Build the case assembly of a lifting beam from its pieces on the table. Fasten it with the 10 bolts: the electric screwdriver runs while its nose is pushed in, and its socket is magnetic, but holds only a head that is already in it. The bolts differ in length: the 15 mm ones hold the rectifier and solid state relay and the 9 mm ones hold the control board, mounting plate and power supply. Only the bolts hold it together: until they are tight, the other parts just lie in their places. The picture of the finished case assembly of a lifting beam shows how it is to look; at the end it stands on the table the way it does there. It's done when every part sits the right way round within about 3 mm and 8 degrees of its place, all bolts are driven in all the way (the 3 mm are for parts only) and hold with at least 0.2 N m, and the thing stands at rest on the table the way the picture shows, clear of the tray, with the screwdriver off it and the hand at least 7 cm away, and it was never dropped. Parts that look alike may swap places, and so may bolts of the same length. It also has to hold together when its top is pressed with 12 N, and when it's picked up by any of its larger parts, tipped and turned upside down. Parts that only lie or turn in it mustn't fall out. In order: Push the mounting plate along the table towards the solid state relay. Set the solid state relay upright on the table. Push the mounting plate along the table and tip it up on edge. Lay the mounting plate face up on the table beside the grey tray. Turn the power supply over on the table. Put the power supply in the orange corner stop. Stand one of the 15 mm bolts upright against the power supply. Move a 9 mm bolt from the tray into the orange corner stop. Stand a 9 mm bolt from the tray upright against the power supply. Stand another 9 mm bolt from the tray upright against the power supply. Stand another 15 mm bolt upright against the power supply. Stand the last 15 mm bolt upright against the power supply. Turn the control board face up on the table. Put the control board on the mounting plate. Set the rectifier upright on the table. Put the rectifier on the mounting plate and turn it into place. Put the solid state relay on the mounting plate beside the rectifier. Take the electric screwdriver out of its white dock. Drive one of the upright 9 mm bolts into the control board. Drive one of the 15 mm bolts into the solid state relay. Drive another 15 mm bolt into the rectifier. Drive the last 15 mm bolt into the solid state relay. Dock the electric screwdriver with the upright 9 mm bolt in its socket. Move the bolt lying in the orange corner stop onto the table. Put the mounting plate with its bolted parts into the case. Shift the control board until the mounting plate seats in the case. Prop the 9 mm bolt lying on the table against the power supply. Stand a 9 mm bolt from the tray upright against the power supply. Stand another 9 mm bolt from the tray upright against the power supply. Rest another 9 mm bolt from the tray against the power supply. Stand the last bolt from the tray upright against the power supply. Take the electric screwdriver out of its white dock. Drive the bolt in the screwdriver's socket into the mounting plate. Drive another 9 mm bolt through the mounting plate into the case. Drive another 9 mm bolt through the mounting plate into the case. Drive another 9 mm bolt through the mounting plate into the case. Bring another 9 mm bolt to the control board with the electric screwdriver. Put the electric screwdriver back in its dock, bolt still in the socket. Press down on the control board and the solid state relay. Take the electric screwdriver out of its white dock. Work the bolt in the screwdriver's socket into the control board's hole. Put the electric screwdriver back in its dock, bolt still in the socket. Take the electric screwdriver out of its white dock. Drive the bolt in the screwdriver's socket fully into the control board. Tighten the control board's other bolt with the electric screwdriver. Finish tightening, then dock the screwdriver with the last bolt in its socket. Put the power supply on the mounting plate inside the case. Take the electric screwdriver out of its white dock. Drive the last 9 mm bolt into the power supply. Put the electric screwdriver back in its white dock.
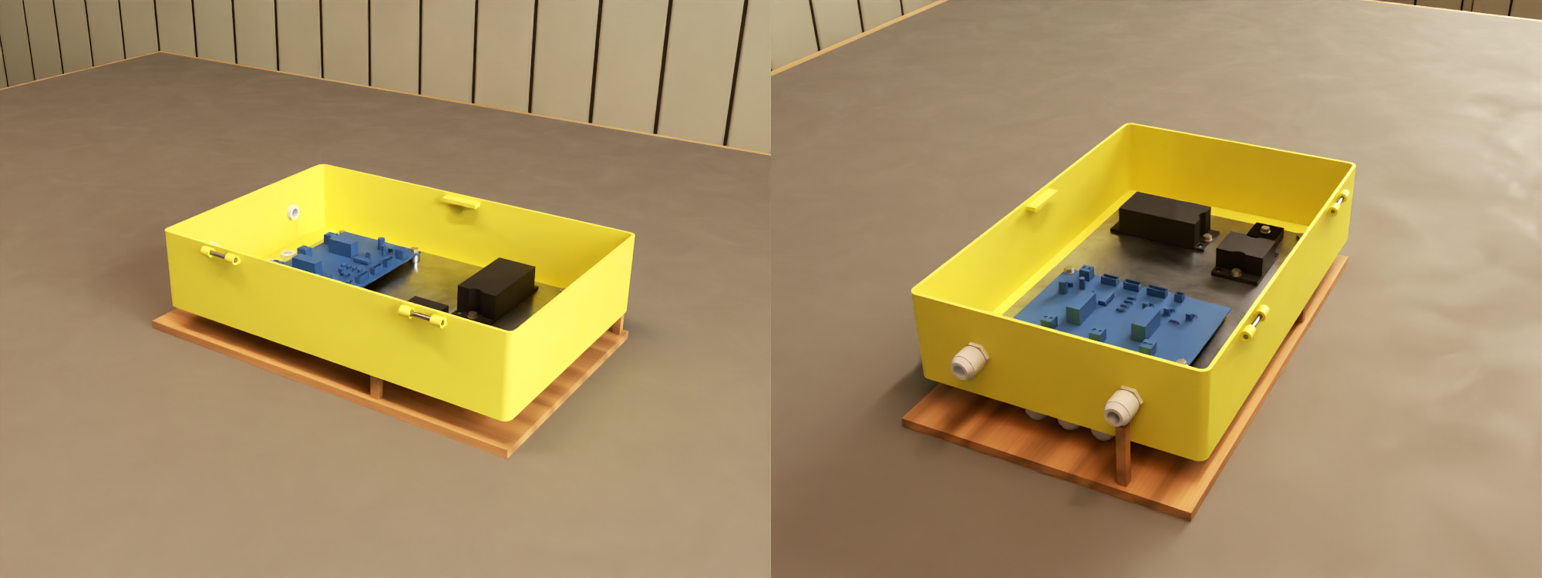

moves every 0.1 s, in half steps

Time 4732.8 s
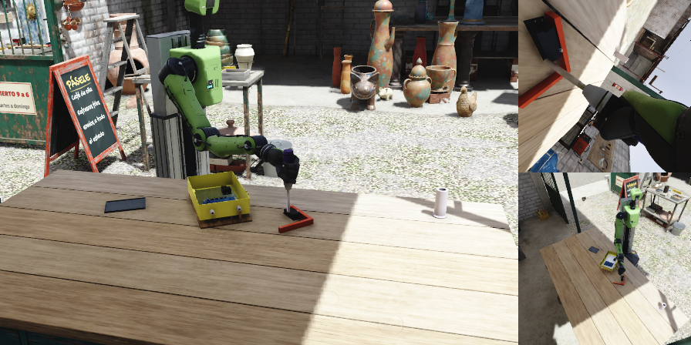C521 R521660652506512401598516508000t536565602i520536571m506535570r491531566e444656750

R501512502
R504512503
R504508505
R504502505m499508487
